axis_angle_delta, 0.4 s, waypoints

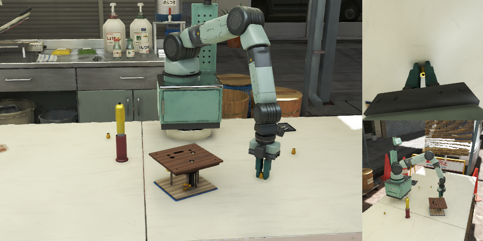R 451 209 12, 0 0 -100, 64 77 0, 16. Camera 1838 -210 707, -94 9 -33, 9 100 1

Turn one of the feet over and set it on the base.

position: 0.1 -0.1 0.1; rotation: 0.63 0.78 -0.01 1.1; gripper: 0.0
